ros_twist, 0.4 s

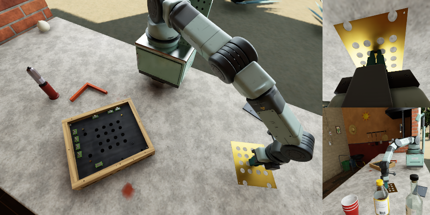R 279 564 15, 0 1 -100, 36 -93 -1, 8. Camera 604 231 644, -51 -19 -84, -44 89 6

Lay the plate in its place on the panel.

twist: {linear: {x: 0.000, y: 0.000, z: 0.018}, angular: {x: 0.00, y: 0.00, z: 0.00}}
gripper: {position: 0.000}
